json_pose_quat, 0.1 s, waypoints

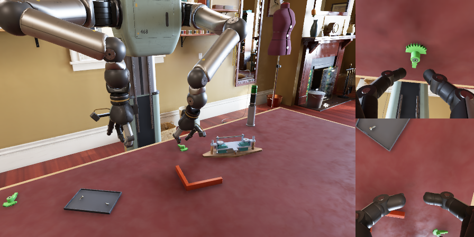R 423 -292 903, -1 0 -100, -100 0 1, 23, tips 0 -21 129, 23 101 131, 0 19 130, -23 101 131. L 350 -2 813, -44 2 -90, 1 -100 -2, 25, tips 0 22 145, 23 -101 131, 0 -20 146, -23 -102 129. Base. Camera 1122 -517 1256, -79 50 -35, 54 84 -2
{"right": {"position": [0.423, -0.292, 0.903], "rotation": [0.002, 0.708, -0.706, -0.002], "gripper": 0.023, "thumb": [0.000, -0.021, 0.129], "index": [0.023, 0.101, 0.131], "middle": [0.000, 0.019, 0.130], "ring": [-0.023, 0.101, 0.131]}, "left": {"position": [0.350, -0.002, 0.813], "rotation": [0.010, -0.974, -0.009, 0.227], "gripper": 0.025, "thumb": [0.000, 0.022, 0.145], "index": [0.023, -0.101, 0.131], "middle": [0.000, -0.020, 0.146], "ring": [-0.023, -0.102, 0.129]}, "base": [0.000, 0.000, 0.000]}

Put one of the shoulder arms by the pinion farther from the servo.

{"right": {"position": [0.424, -0.292, 0.903], "thumb": [0.000, -0.022, 0.129], "index": [0.023, 0.103, 0.128], "middle": [0.000, 0.019, 0.131], "ring": [-0.023, 0.103, 0.129]}, "left": {"rotation": [0.013, -0.973, -0.005, 0.230], "gripper": 0.109, "thumb": [0.000, 0.070, 0.147], "index": [0.023, -0.103, 0.129], "middle": [0.000, -0.068, 0.149], "ring": [-0.023, -0.102, 0.130]}, "base": [0.001, -0.001, 0.000]}
